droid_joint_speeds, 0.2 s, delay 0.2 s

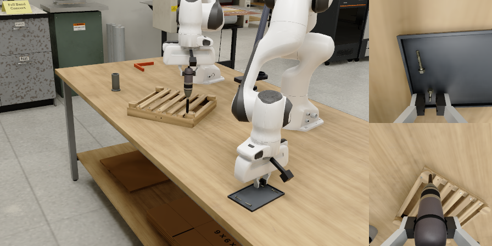R joints 42 28 13 96 -7 56 -9, 465 181 230, 1 1 -100, 92 -40 1, 35. L joints -36 35 0 122 0 23 -121, 511 691 16, -1 0 -100, 100 10 -1, 13. Camera 1286 1488 658, -49 -79 -38, -86 52 3

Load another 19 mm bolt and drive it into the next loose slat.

[0.00, 0.01, 0.00, 0.00, 0.00, 0.00, 0.00, 1.00, 0.00, 0.00, 0.00, 0.00, 0.00, 0.00, 0.00, 0.83]
